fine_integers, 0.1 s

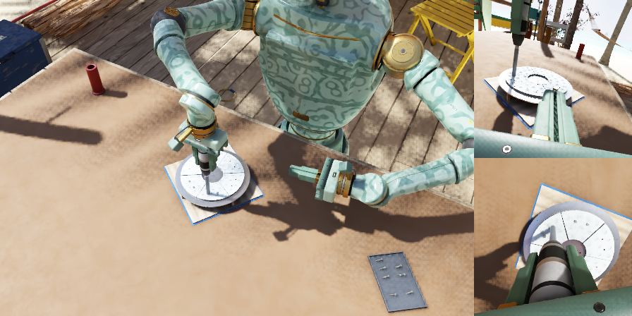R 594 -86 169, 0 1 -100, 1 -100 -1, 33. L 465 108 121, 15 -99 -7, -99 -15 0, 2. Base. Camera 1157 340 976, -57 -34 -75, -51 86 0
59352,-8635,16870,-31363,-111,-70,3259,46463,10836,12145,13734,-11794,12850,180,0,0,0

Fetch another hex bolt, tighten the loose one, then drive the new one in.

59354,-8668,16431,-31362,-112,3,2267,46519,10824,12107,13738,-11791,12844,308,0,-1,0
